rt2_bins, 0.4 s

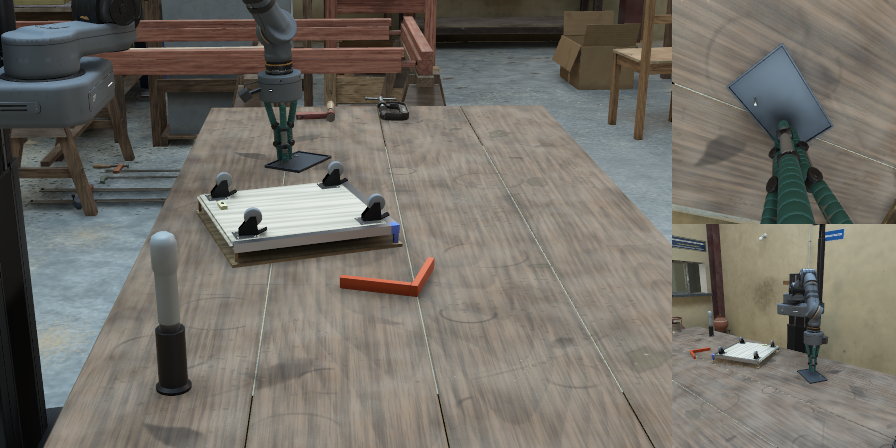R 478 450 23, 4 3 -100, 93 -38 2, 7. Base. Camera 611 -1843 649, -1 94 -33, 100 0 -1

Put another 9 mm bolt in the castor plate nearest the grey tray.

0 129 129 131 123 137 128 223 128 128 128
